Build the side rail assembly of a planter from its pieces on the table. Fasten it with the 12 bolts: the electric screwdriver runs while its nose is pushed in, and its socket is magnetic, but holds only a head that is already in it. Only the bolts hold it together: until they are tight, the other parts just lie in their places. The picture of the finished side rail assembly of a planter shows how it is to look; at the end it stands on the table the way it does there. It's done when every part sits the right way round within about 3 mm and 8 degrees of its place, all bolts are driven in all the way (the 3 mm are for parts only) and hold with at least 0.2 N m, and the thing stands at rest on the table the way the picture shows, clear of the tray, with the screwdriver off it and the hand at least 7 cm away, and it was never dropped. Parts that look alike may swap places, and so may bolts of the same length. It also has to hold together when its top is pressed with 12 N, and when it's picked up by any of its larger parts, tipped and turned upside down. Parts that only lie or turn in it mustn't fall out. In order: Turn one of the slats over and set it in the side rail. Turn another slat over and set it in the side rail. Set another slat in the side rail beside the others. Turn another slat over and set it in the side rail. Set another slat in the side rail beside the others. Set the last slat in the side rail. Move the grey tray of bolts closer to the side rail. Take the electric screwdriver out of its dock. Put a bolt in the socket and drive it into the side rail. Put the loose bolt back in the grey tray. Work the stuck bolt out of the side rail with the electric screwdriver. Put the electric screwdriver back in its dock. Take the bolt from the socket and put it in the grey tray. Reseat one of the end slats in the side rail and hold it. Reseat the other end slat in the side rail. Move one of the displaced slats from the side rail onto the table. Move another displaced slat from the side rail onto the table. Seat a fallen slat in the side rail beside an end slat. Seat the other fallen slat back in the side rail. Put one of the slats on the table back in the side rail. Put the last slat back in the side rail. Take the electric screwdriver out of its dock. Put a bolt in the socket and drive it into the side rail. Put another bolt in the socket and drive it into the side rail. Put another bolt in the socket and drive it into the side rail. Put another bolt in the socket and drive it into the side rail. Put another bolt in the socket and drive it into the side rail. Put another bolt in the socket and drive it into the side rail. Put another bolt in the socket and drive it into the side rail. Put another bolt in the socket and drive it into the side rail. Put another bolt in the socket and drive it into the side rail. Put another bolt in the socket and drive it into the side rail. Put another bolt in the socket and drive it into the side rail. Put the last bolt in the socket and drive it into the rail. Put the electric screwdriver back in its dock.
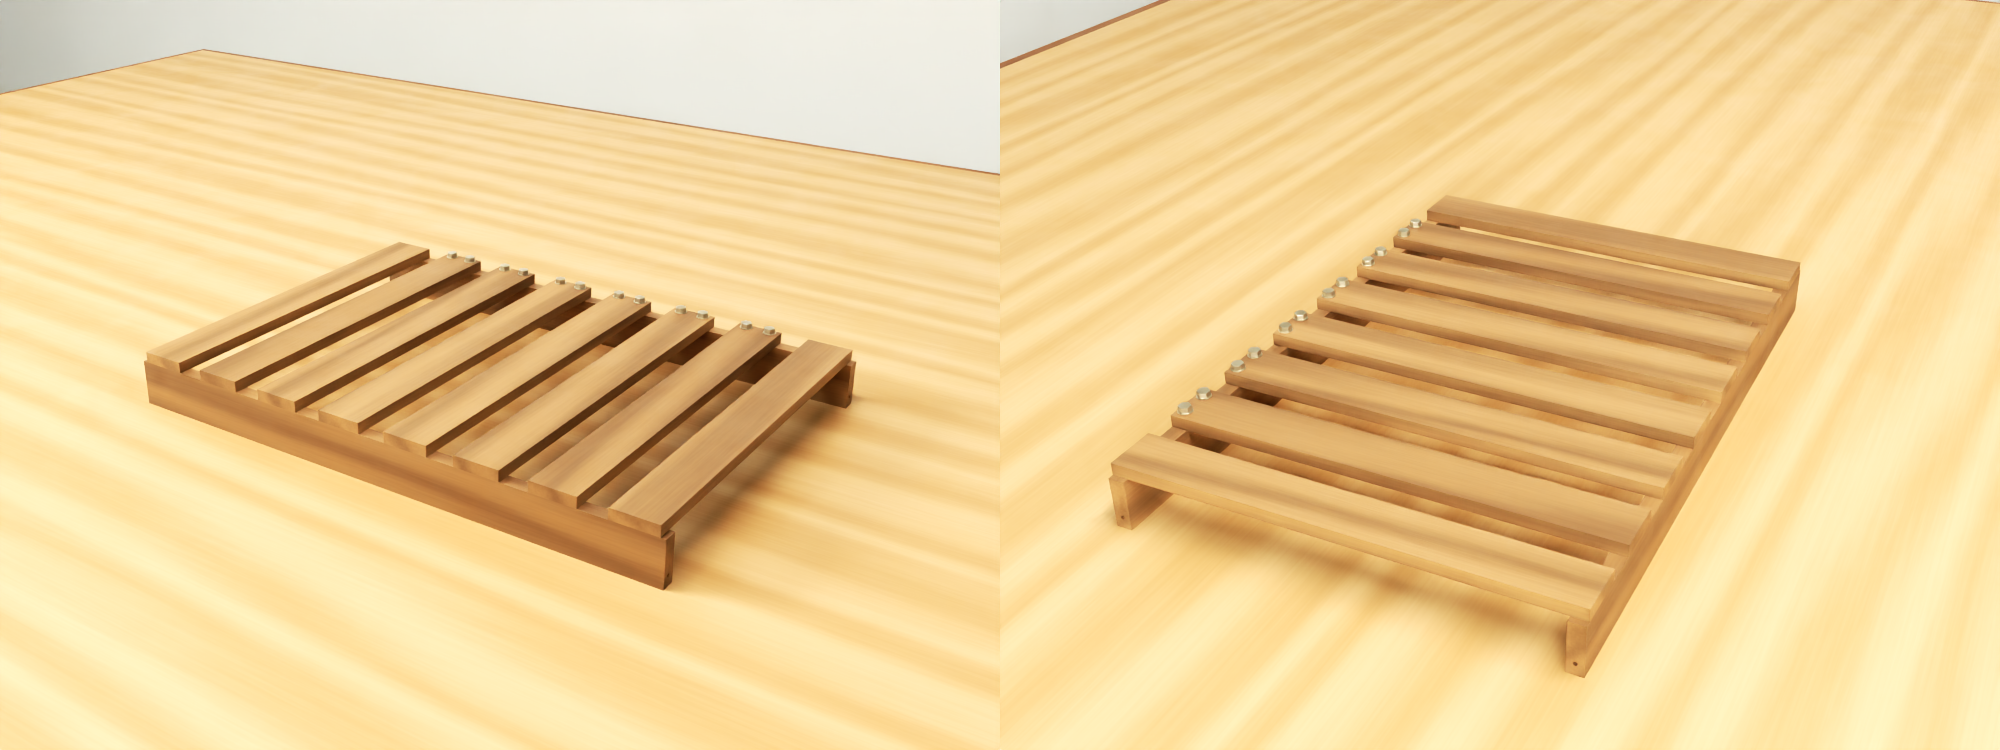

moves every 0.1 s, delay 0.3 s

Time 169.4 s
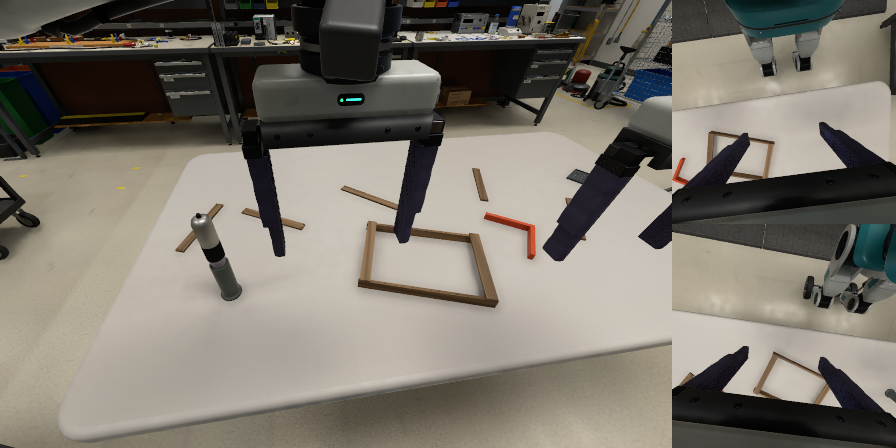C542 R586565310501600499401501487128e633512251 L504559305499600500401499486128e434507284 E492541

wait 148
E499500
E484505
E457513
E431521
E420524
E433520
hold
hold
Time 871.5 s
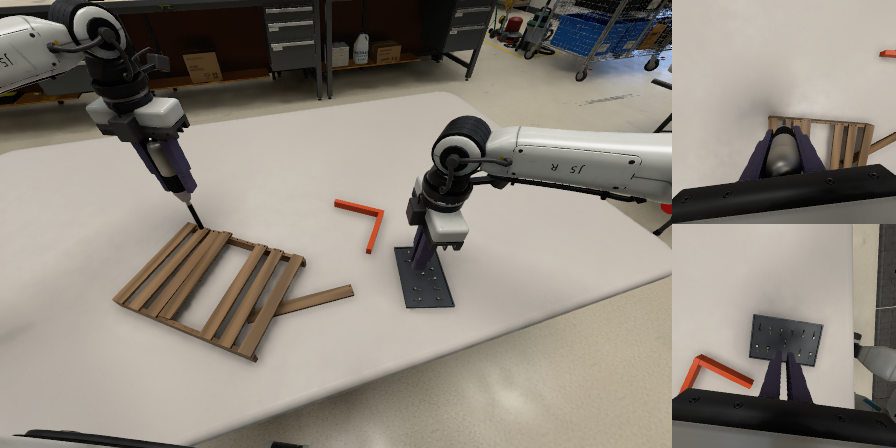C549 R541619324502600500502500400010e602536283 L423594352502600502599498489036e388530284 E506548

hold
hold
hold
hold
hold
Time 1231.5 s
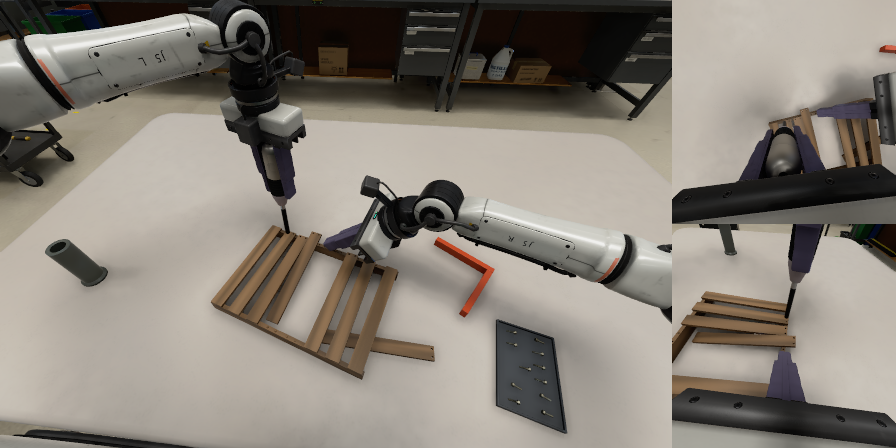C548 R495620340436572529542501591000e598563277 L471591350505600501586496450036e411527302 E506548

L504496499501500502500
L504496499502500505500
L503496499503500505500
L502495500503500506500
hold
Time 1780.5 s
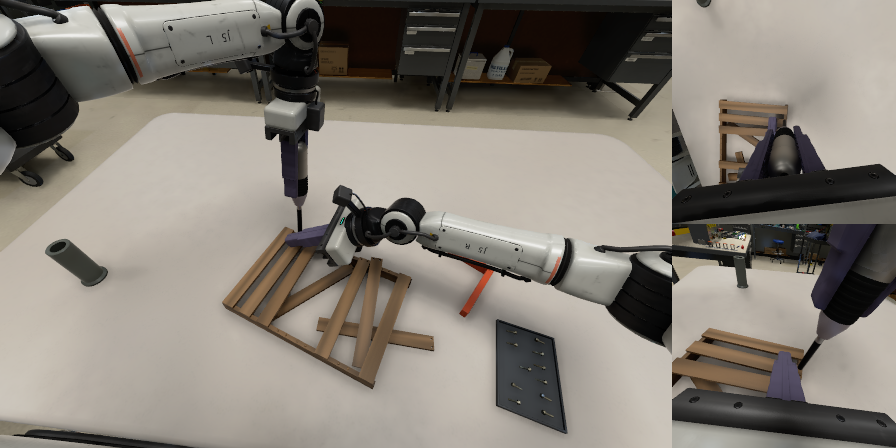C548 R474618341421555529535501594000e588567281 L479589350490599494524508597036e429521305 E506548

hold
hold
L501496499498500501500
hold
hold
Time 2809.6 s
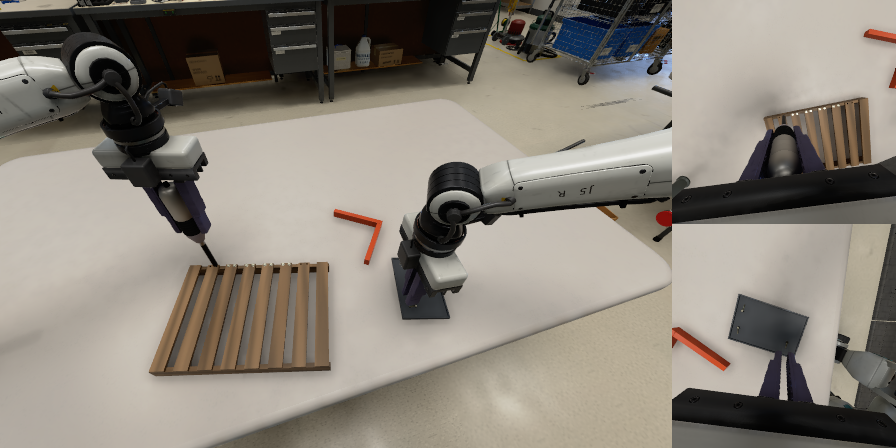C547 R533621314501600500517500401010e598521291 L433593333501600498600499497036e381531281 E501548

R503498499498506514503
R502499499498505512496
R501499500499503508500
R501499501499502504500
R500500500499501501505
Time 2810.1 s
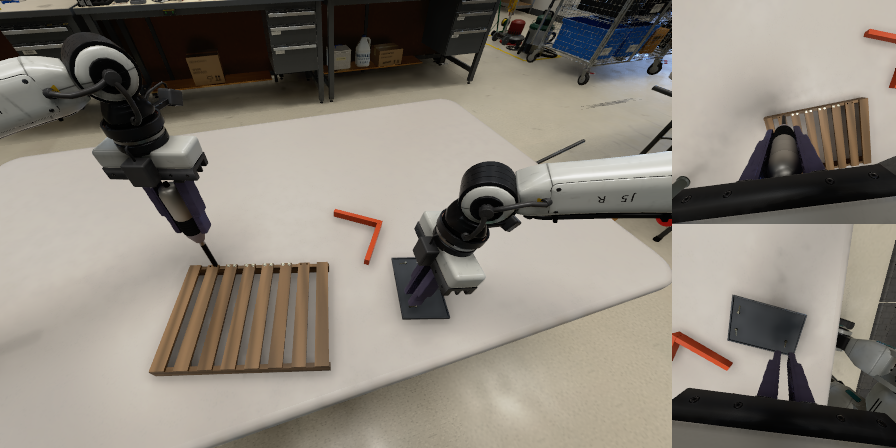C547 R534620313485599499511500401013e609524284 L433593333501600498600499497036e381531281 E501548

R500500500500500500500
hold
hold
hold
hold
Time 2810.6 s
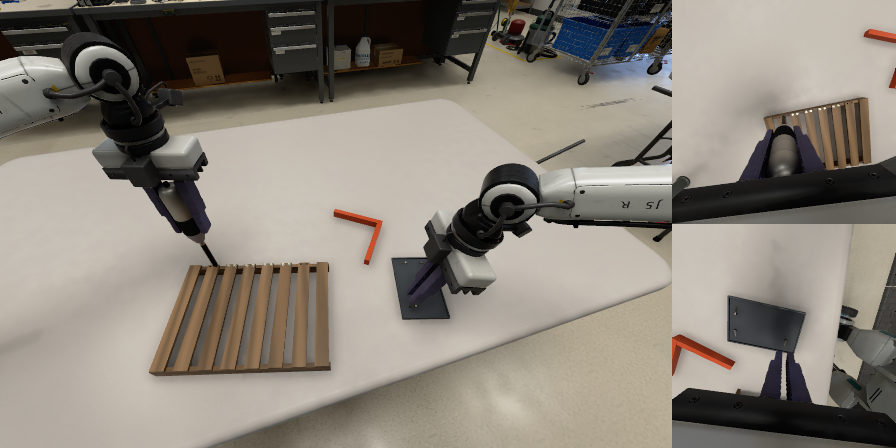C547 R534619313477597498507500400008e613526281 L433593333501600498600499497036e381531281 E501548

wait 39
R500502500
R499507500
R499513500
R499518500
R499520500e495506505
R499516500
R500510500
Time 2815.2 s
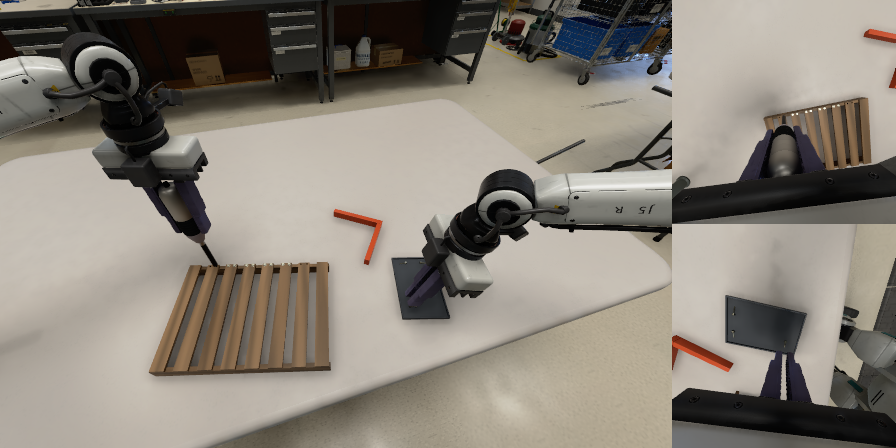C547 R534622313477597498508500400008e612528282 L433593333501600498600499497036e381531281 E501548

R500506500
R500504500
hold
R500501500500500500492
hold
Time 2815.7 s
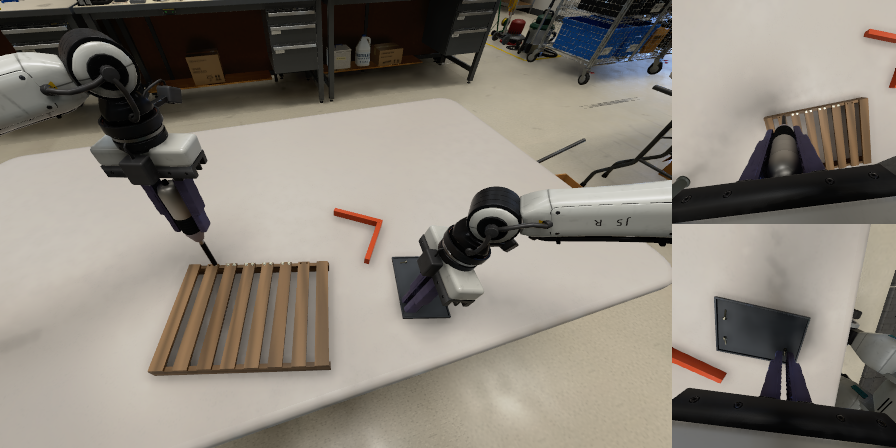C548 R540635315477597498507500400008e616536285 L439598336501600498600499497036e387537283 E501548

hold
hold
hold
hold
hold
hold
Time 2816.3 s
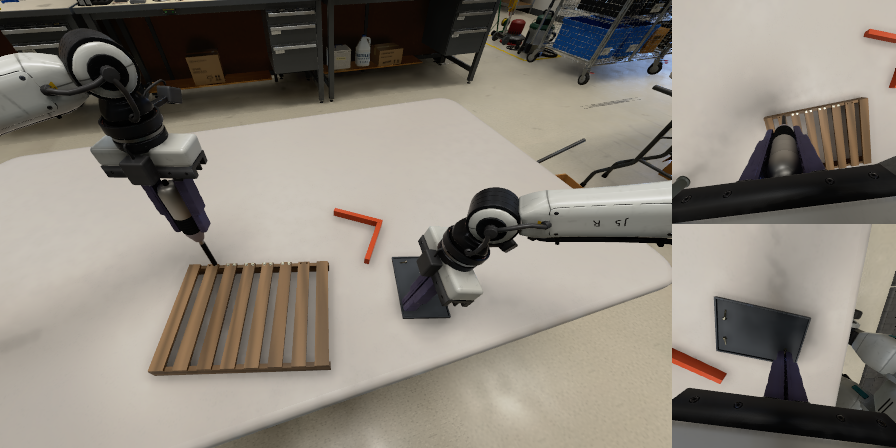C548 R540635315477597498507500400002e616536285 L439598336501600498600499497036e387537284 E501548

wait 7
R500499499 L500501500
R500495499 L500502500
R498490499501497500500 L500504500
R495486499502492501500 L500505500
R491485499504485503500 L500505500
R488489497506478504500
R486493496508473504500
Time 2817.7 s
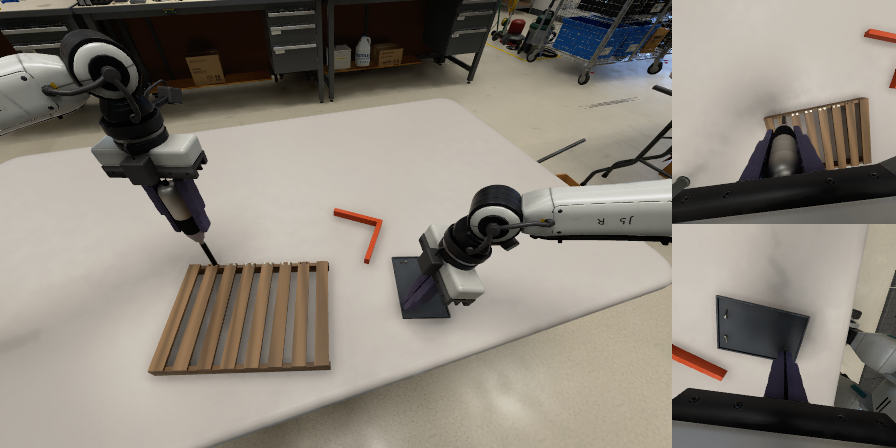C548 R539633315477597498509500400002e616535284 L439599336501600498600499497036e387537284 E501548

R484496496509470505500
R483497496510469505500e497501503 L500504499
R483497496510469506500
R483497495511469506500
R483497495512469505500
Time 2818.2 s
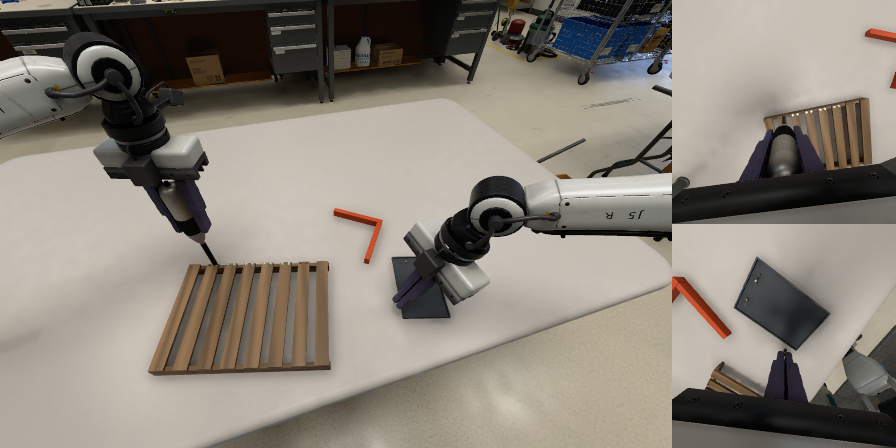C548 R533628313471596499549514414002e617535284 L439599336501600498600499497036e387537284 E501548

R483496496513469505500
R482496495513470505500
R483496495513470505500e496501503 L500504500
R483497496513470505500
R483497497514470506500
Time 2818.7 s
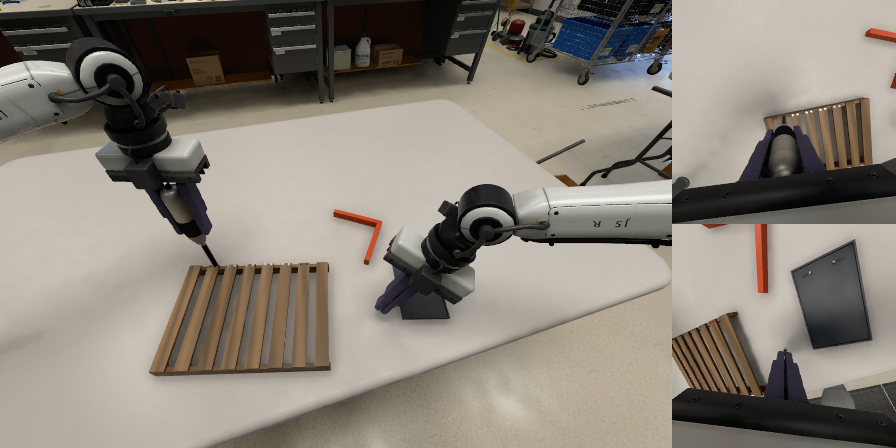C547 R519621308462593499585535461002e610532284 L433594334501600498600499497036e381531281 E501548

R483497496515471506500
R483496496515471505500
R483496496516471505500e495501504
R484497496516471505500
R484497496517472505500
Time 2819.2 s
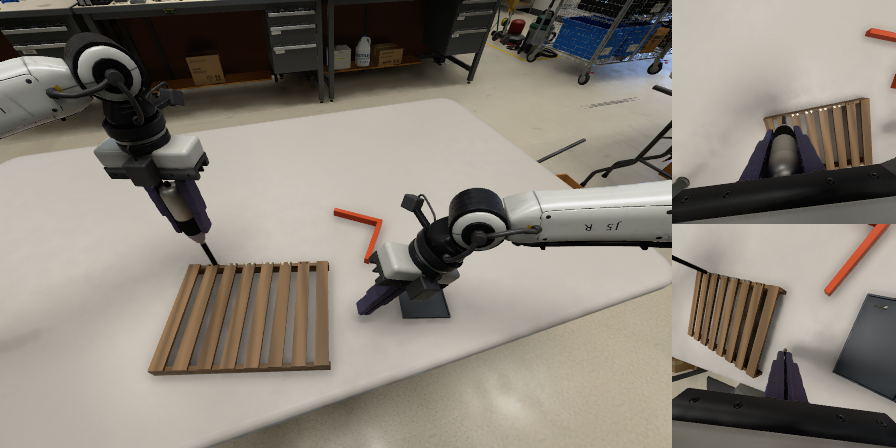C548 R516625308453588500586546522002e614539287 L439599336501600498600499497036e387537284 E501548

R483497496517472506500
R483496496518472506500 L500504499
R483496496518473505500
R483496496518473505500e493501505 L499504500
R485499496518475505500
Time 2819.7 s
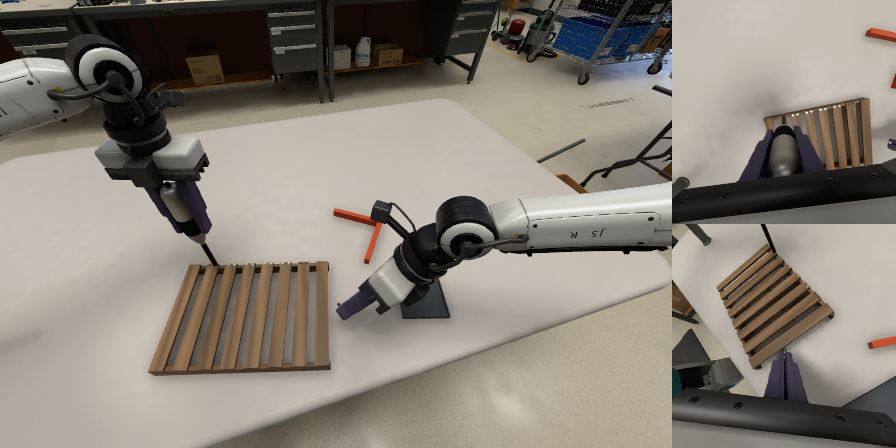C547 R501617304446584498554536576002e605535288 L433594334501600498600499497036e381531281 E501548

R487502496516479504500
R490506497512484503500
R494511499507490502500
R497514500504495501500 L500504499
R499514500
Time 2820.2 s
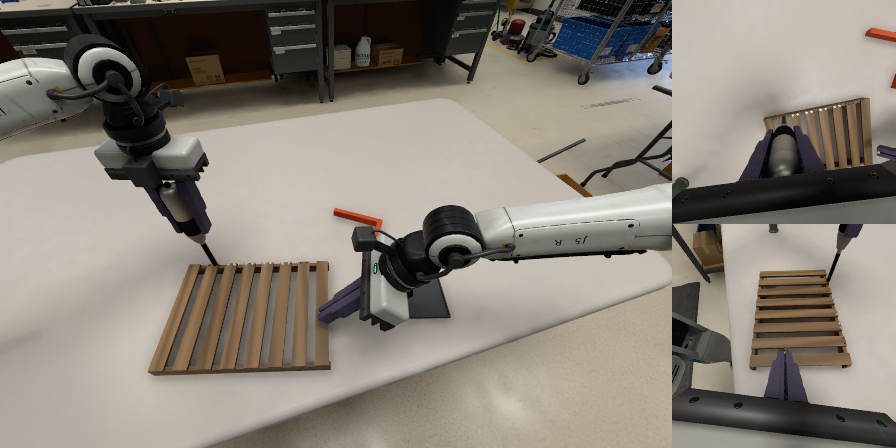C548 R499622304439579498509509599002e608543291 L439600336501600497600499497036e387537284 E501548

R499512500
R500510500
R501509500
R501510500
hold
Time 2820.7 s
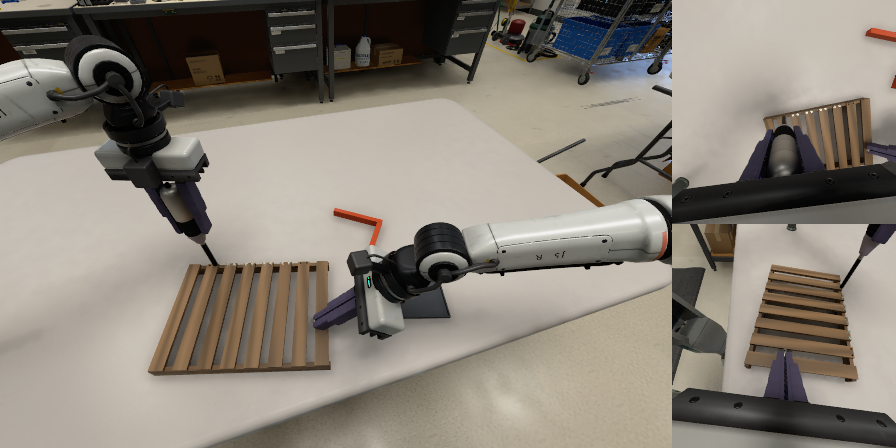C548 R497628304437578498498501600002e606547292 L439600336501600498600499497036e387538284 E501548

L499504500
hold
L499504500
hold
hold
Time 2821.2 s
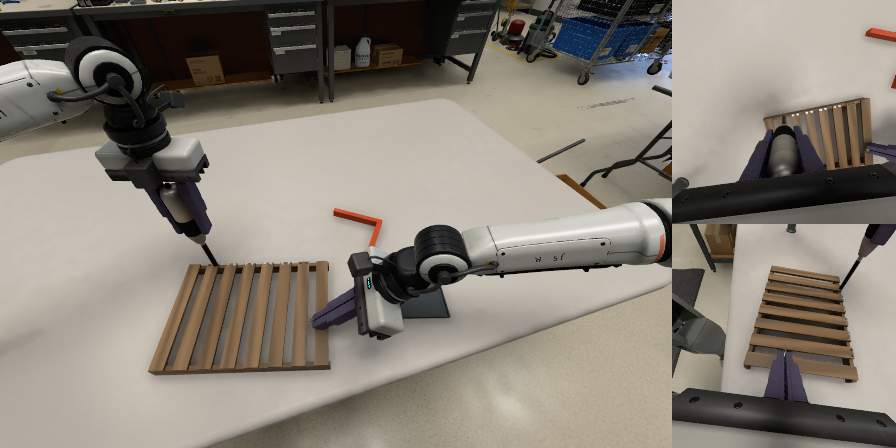C547 R490622302437577498498500600002e600542291 L432594334501600498600499497036e381531281 E501548

hold
hold
hold
L500504500
hold
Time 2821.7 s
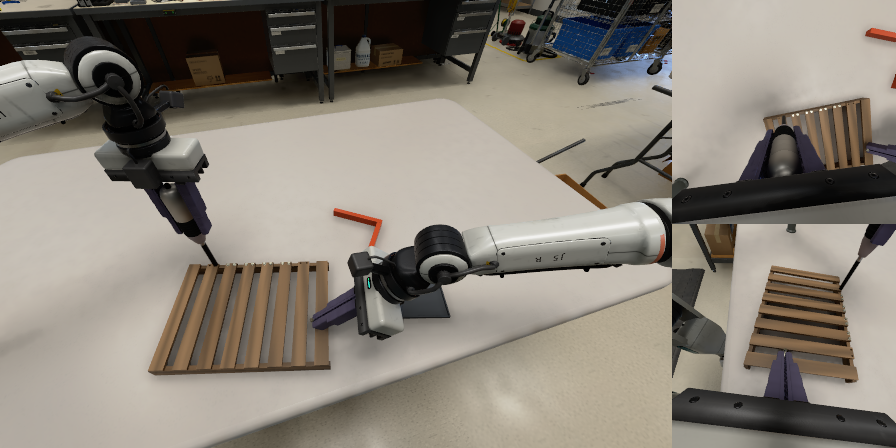C548 R496629304437577499498500600002e606548292 L438600336501600498600499497036e387538284 E501548

hold
L499504500
L500505499
hold
hold
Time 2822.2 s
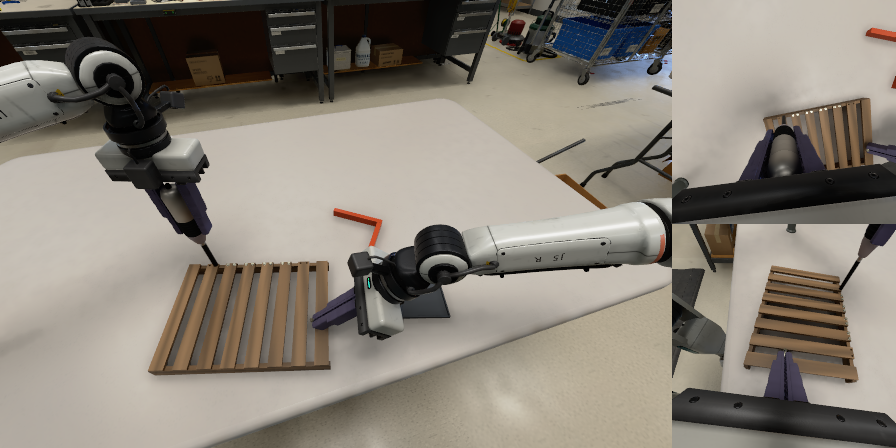C548 R496629304437577499498501600002e606548292 L439600336501600498600499497036e387538284 E501548

hold
L500505500
hold
L500505499
hold
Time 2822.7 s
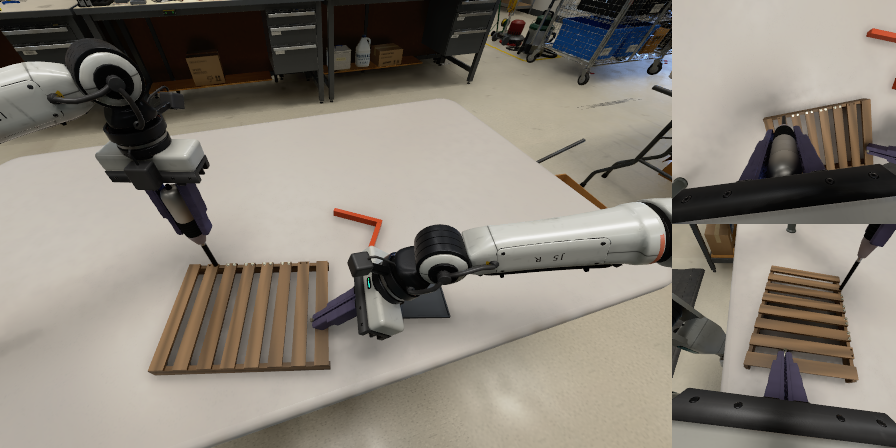C548 R496629304437577499498501600002e606548292 L439601336501600498600499498036e387538284 E501548

hold
L500505500
hold
hold
hold
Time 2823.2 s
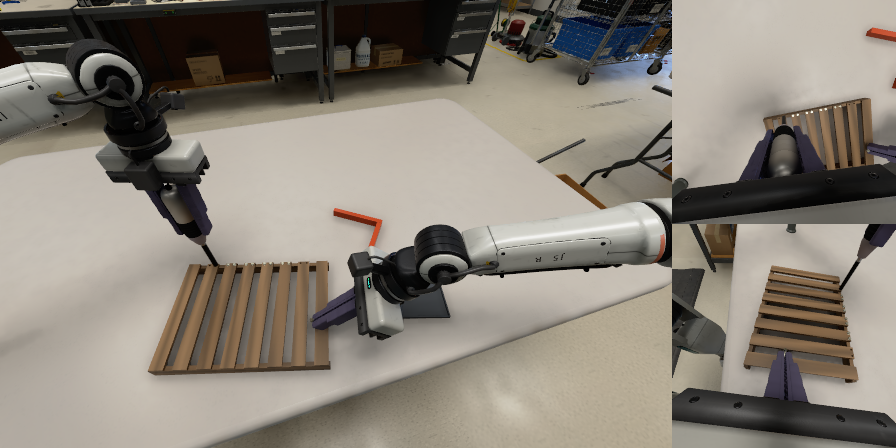C548 R496629304437577499498500600002e606548292 L439601336501600498600499497036e387538284 E501548

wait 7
L499502499
L499499500
L498499500499500498500
L496499500499500496500
L494500500499500494500
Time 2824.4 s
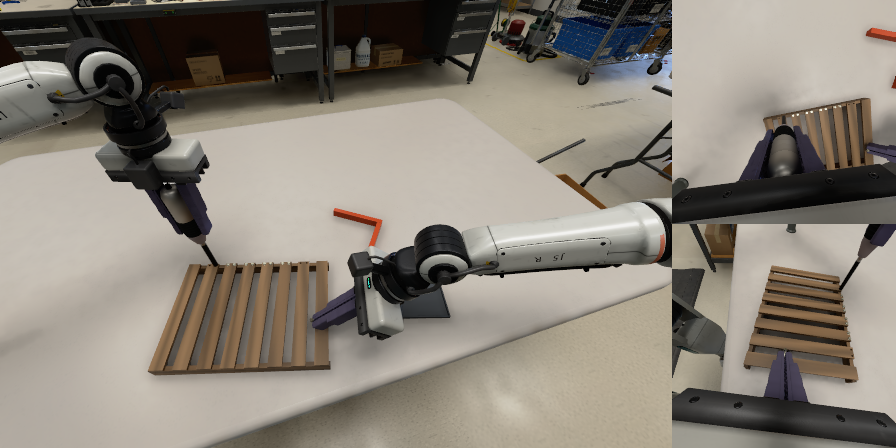C548 R496629304437577499498501600002e606548292 L438600336501600498600499497036e387538284 E501548

L492501500498500492500
L494501500498500494500
L498500499499500498500
L500500499
hold
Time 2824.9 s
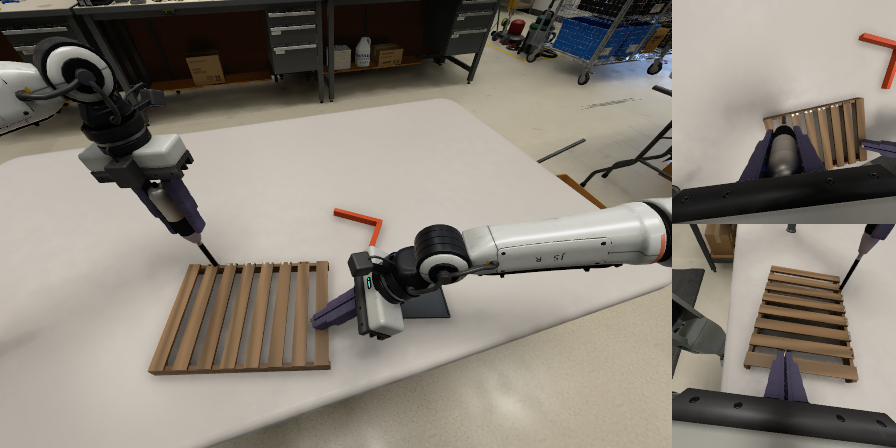C548 R496628304437577498498501600002e606548292 L436600336511599498599489497036e383539280 E501548

hold
hold
hold
hold
hold
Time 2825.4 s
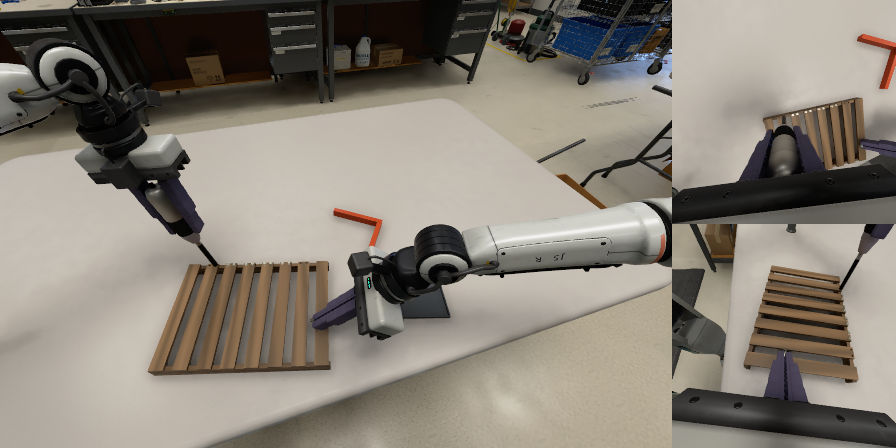C548 R496629304437577498498501600002e606548292 L436600336512599498599488497036e382539279 E501548

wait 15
L500500500
hold
hold
hold
hold
hold
hold
hold
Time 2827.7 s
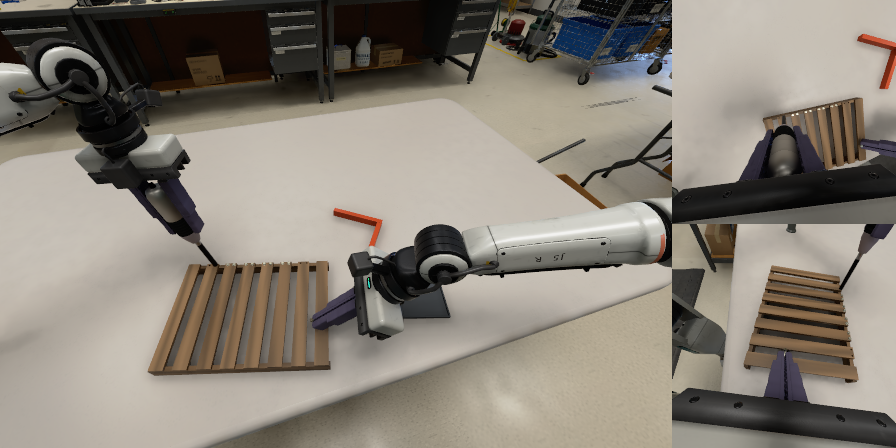C548 R496629304437577498498501600002e606548292 L436600336511599498599488497036e383539279 E501548

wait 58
L497500500499500496500
L493501500498500492500
L488501500498500487500
L484502500499500484500
L484501500499500484500
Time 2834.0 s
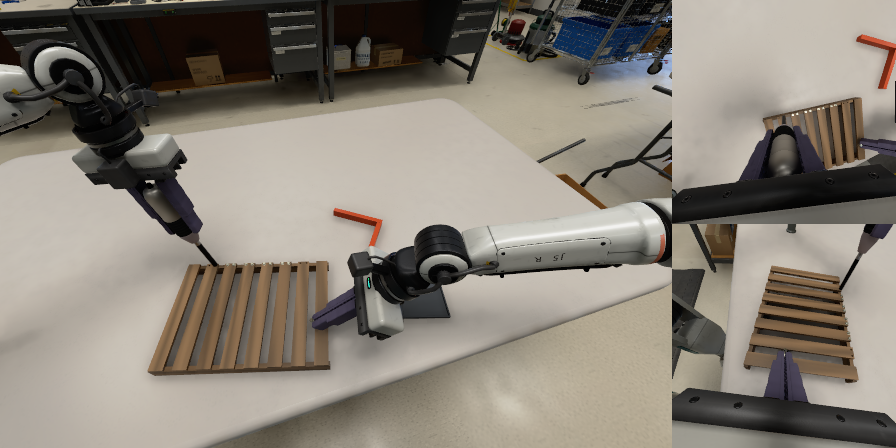C548 R496629304437577498498501600002e606548292 L434600336515599498599485497036e382539278 E501548

L488500501499501487500
R502509500 L494496501499501493500
R502507500 L499492501500500498500
R502504500 L507487503500499499500
R502501500 L516484504500500498500
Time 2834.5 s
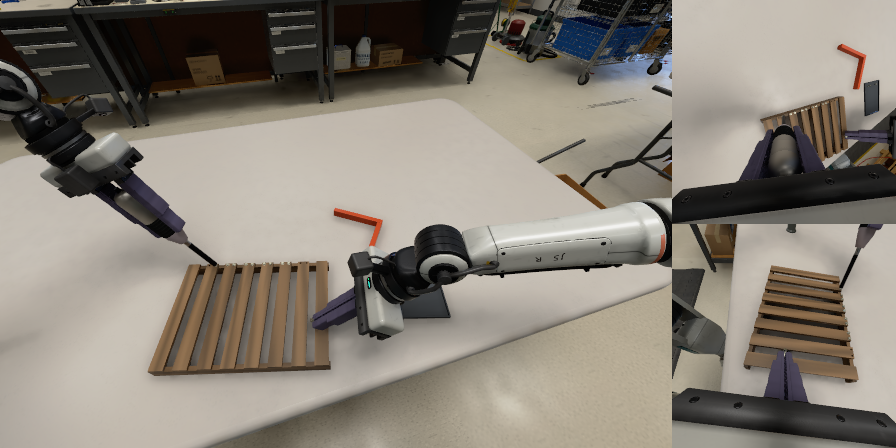C548 R496628304437577498498501600002e607548292 L428601336540592496592460497036e376542269 E501548

R501498500 L527483506500500496500
R501495500 L536483506501500494500
R500492500 L542484507501500494500
R500491501 L544485508501499494500
R500490507500500501500 L546487509500499493500e513498517
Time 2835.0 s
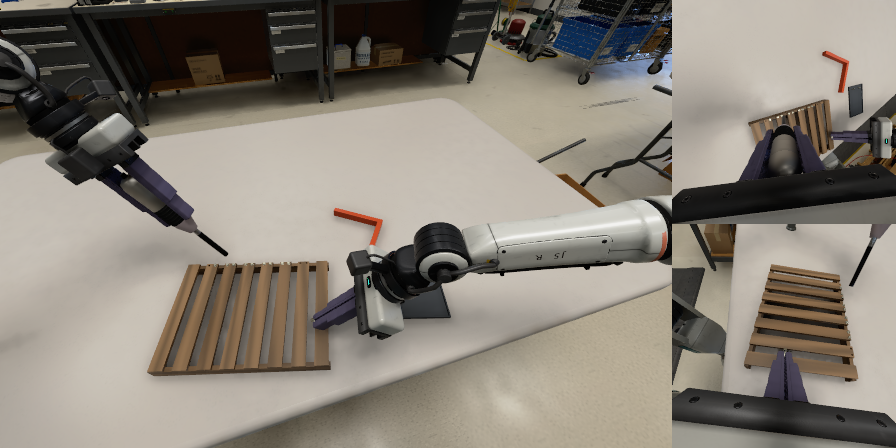C548 R497628304438578498499501600002e606547292 L436593338544590496590456497036e378541271 E501548

R500488514500500502500 L545487510500499493500
R500490525500501503500 L542488510501500493500
R500493534500502504500 L538489509501500494500
R499493541500502505500 L529491506501499495500
R500495545500502505500 L519494503
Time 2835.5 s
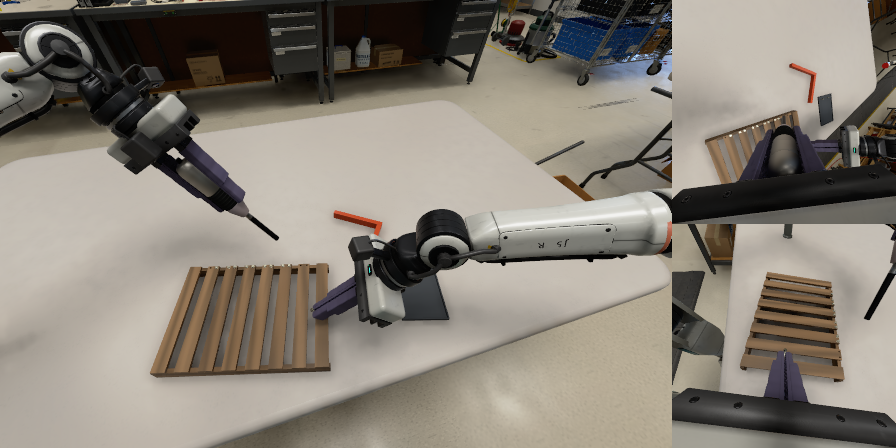C547 R491618306436577498498501600002e601540290 L455582340555584498584445498036e379537278 E501548

R501497547501501505500 L509496501500500498500
R501498547501502505500 L502498501
R499497542501502505500
R498495537501502504500
R496494528
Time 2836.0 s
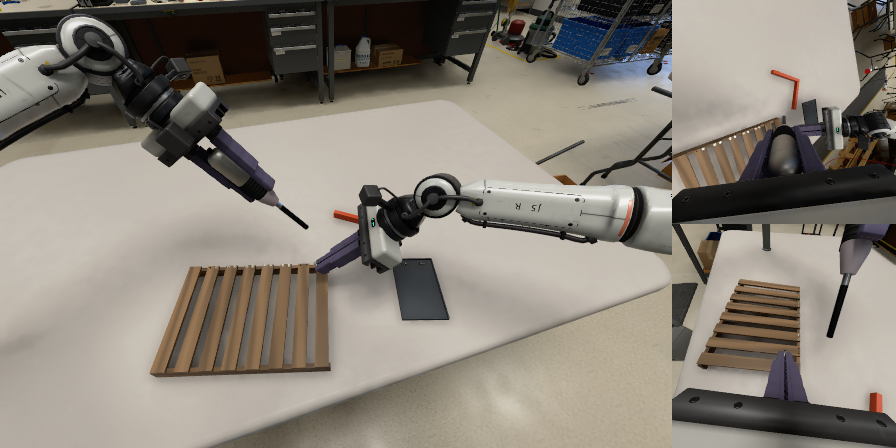C547 R491615330430571499500502600002e599546291 L466578343560580499580440498036e384537283 E501548

R495493518500501502500
R496493509
R497495503
hold
hold
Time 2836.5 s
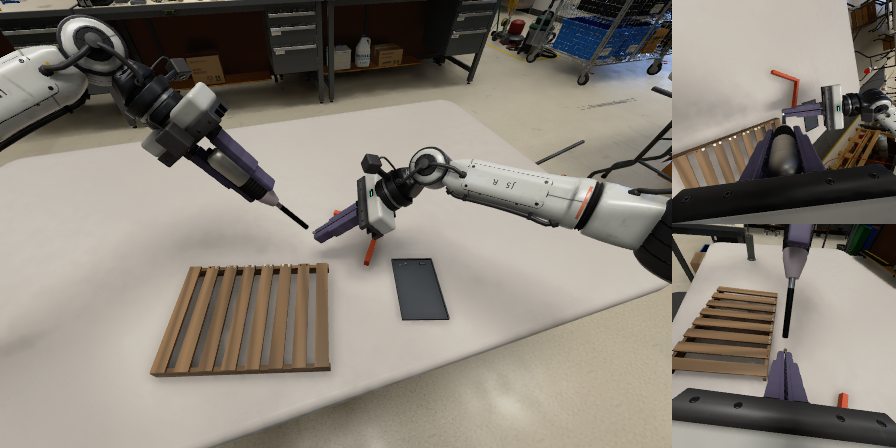C547 R489612345426567501503502600002e592551294 L466578343560580499580440498036e384537283 E501548

hold
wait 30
R500499499
R499497498
R498496497
R497494496
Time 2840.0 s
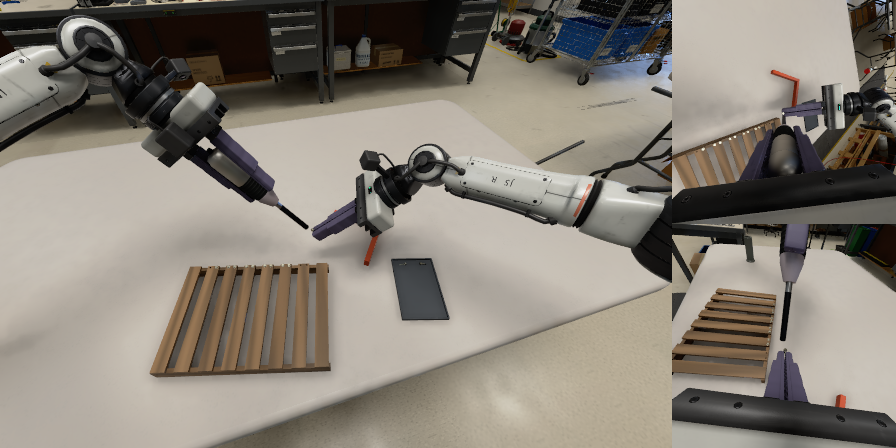C547 R488611346425567501503502600002e591550294 L466579343560580499580440498036e384538283 E501548

R496493496
R497492497
R497494499
R498496500
R498497500500500500500
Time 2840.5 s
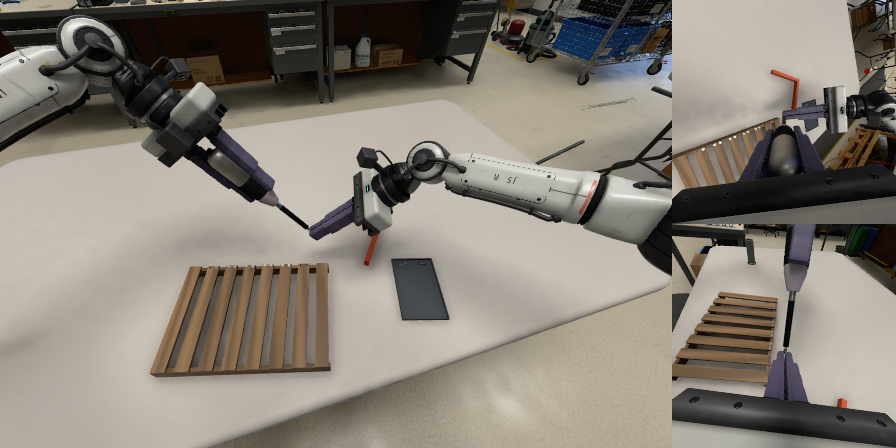C547 R487608344425567501503502600002e592549294 L466579343560580499580440498036e384538283 E501548

R498498500500500499500
R498499499500500498500
R499500500500500494500
R500499500500499491500
R500498499500499489500
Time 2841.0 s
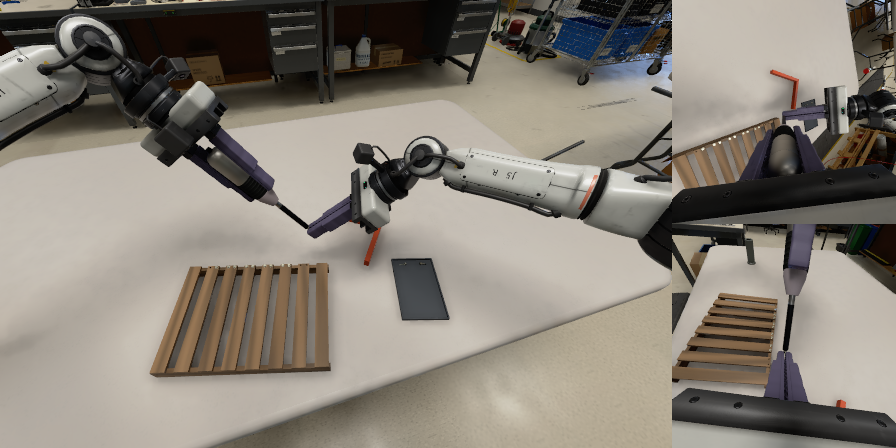C547 R486607344427568501503502600002e591547295 L466578343560580499580440498036e384537283 E501548

R501498499500500487500
R502498500499500487500
R502499500499500489500
R501499500500500494500
hold
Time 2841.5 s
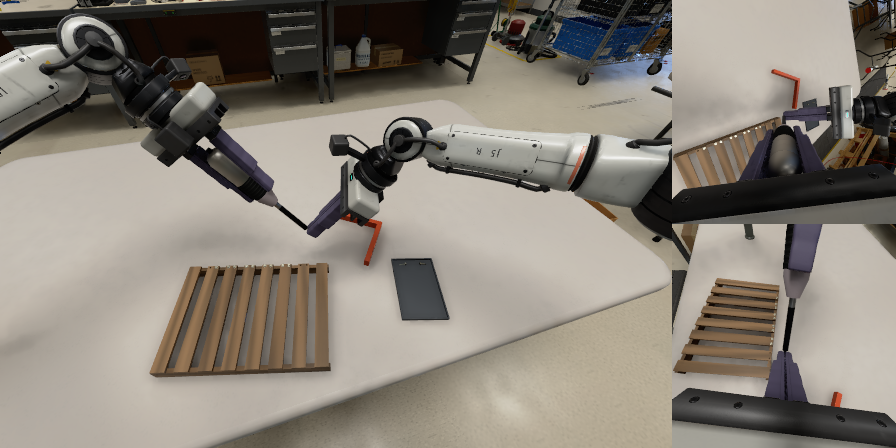C547 R486607344440580501503501600001e585539299 L466579343559580498580441498036e384537284 E501548

hold
hold
hold
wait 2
L501499500502502500500
L501499500507508500500
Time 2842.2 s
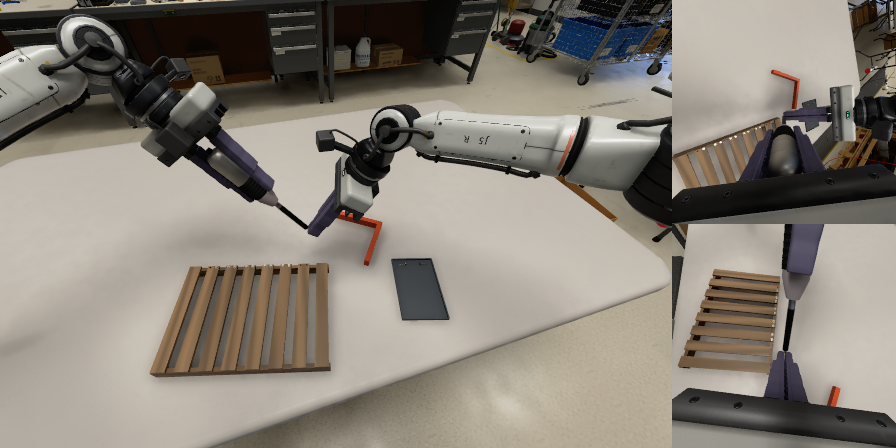C547 R487606344449586500503501600002e580534300 L466578343560580498580440498036e384537283 E501548

R500499499 L500499499511515499500
L499500499514520499500
L499500500516522499500
R500500500 L499500500516523499500
L501500500518523499500
L500499500518525499500
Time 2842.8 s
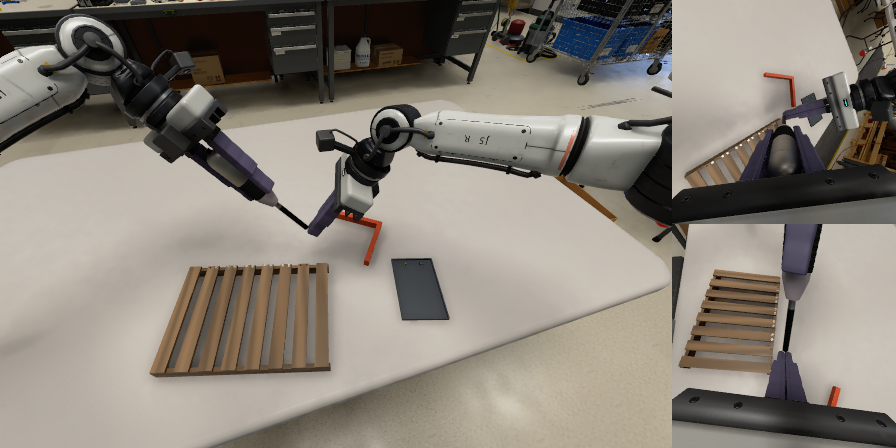C547 R487606344449586500503502600000e580534300 L466579342559580499577442473036e384538283 E501548

L500499501518526500500
L500499501518525500500
L500499500517522499500
L499499500512516499500
R500499500 L500499500506508499500
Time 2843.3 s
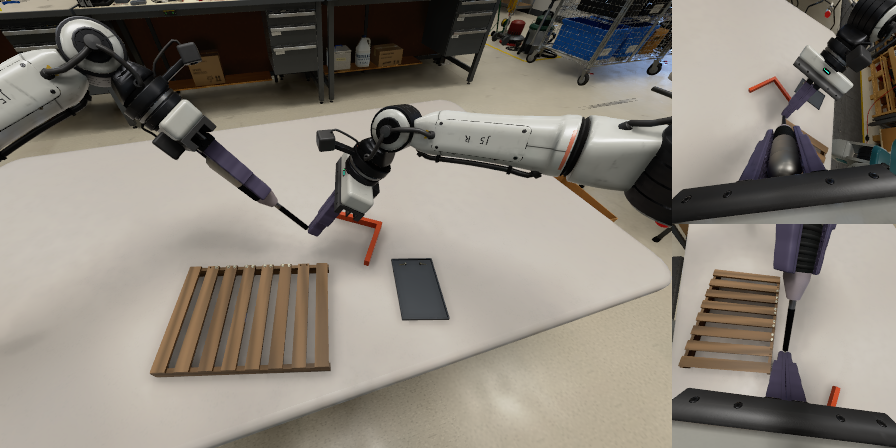C547 R487606344448586500503501600000e581534300 L465579343559581498553459425036e385540284 E501548

R500499500 L500499500498498500500
L500499500493492500500
R500499500 L500500499495493500500
L500499499
hold
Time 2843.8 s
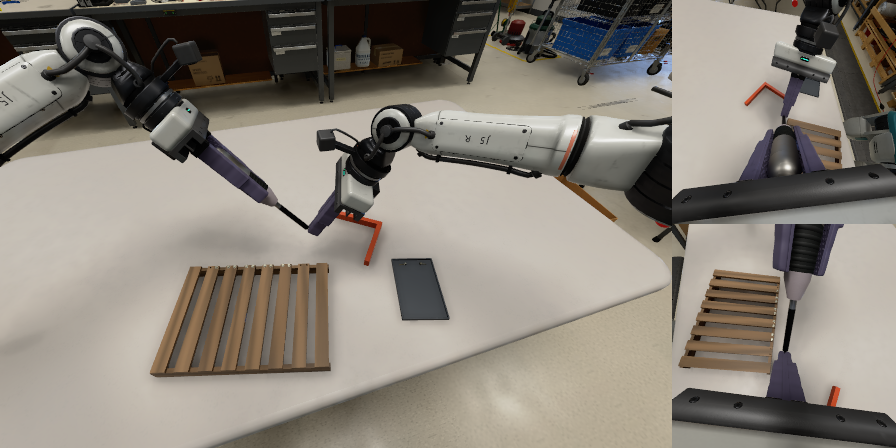C547 R487606344448586500503501600000e581534300 L465579343559580498534472410036e385542284 E501548

hold
L499499500500500501500
hold
hold
hold
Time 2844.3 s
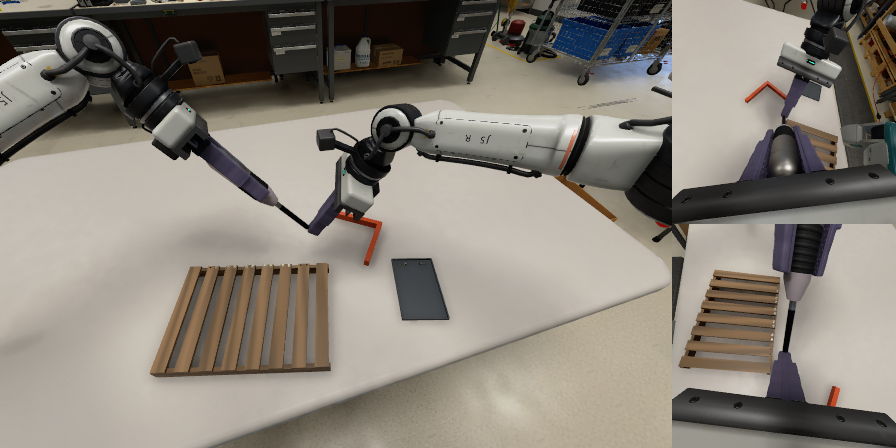C547 R487606344448586500503501600000e581534300 L465579343560580498539469413036e384541283 E501548

hold
hold
hold
hold
hold
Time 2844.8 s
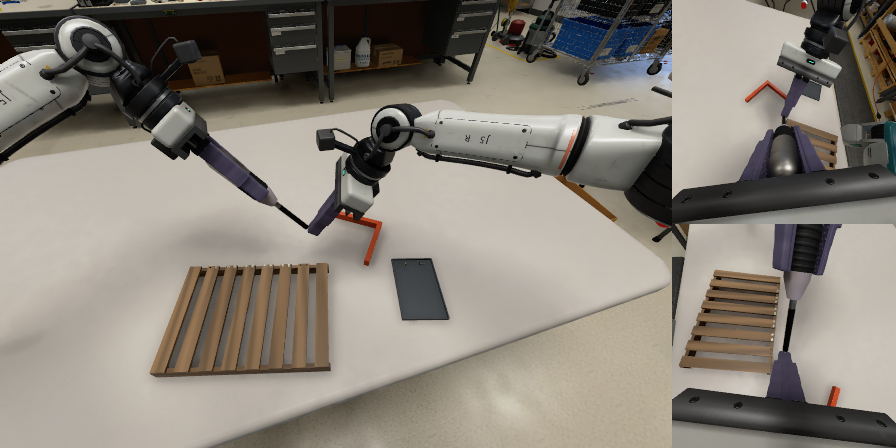C547 R487606344448586500503501600000e580534300 L465579343560580498539468414036e384541283 E501548

hold
R500500501500500500525
hold
R500500500
hold
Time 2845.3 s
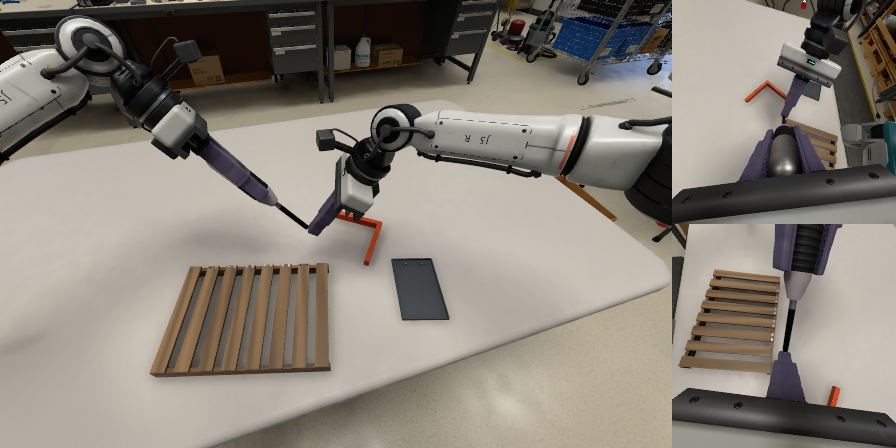C547 R487606344448586500503501600000e581534300 L465579343560580498539468414036e385541284 E501548

R501500499
R503499499
R508499500500500500475
R517499500500500498500 L497500499499498502500
R527501498500500495500 L492501497496495504500
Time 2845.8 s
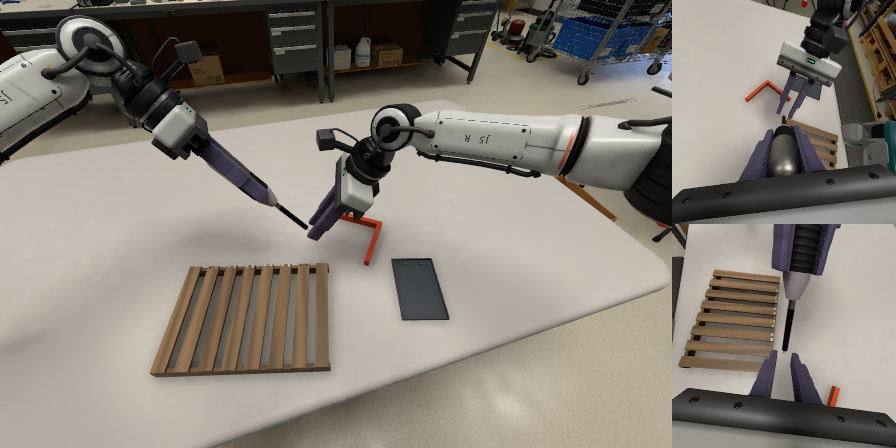C547 R487606344448586500503501600025e580534300 L465579343559581498539469414036e385541284 E501548

R537506498500500492500 L485501495493490507500
R544510499500500490500 L478502493491485510500
R549513498500499488500e515490493 L473504492490482513500
R552514497499499487500 L471505491490479515500e495487496
R552515498499500487500 L470504492490478516500
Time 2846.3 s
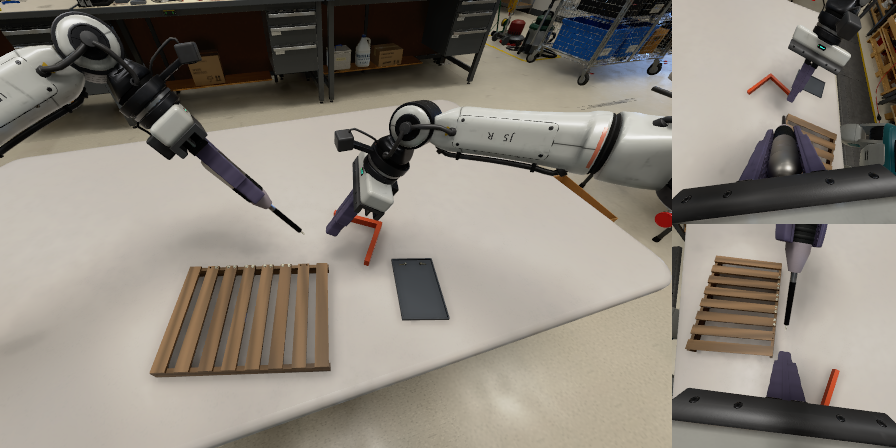C547 R497606344453588501503501600000e587532298 L463580342556583497545467417036e384540283 E501548

R552515498500500486500 L470503492491477515500
R552516498500499486500 L470505492493476515500
R551513499500499487500 L470503492494476515500
R548512499499500488500 L471504492495477515500
R542510499499500489500 L473505492497479514500
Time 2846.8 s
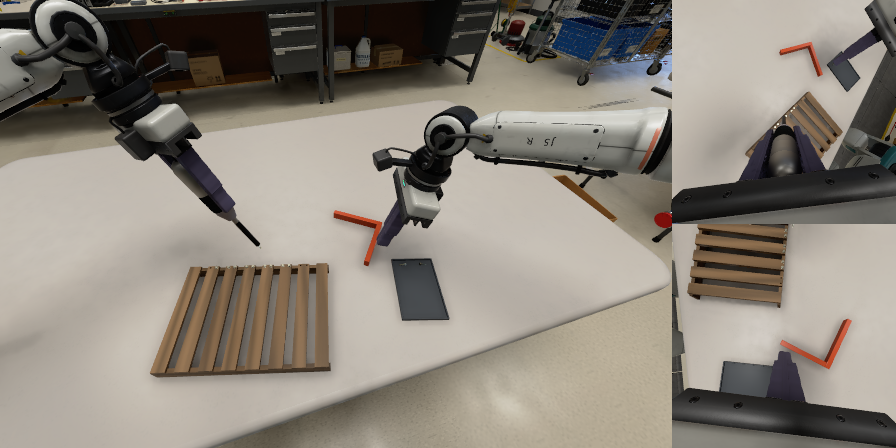C547 R527614343476597500503501600000e595528294 L446583337530595498583473452036e381534281 E501548

R530507499500500492500 L478506493498483511500
R518504499500500495500 L485507494499488508500
R508502500500500497500 L492506497500493504500
L497504499
hold
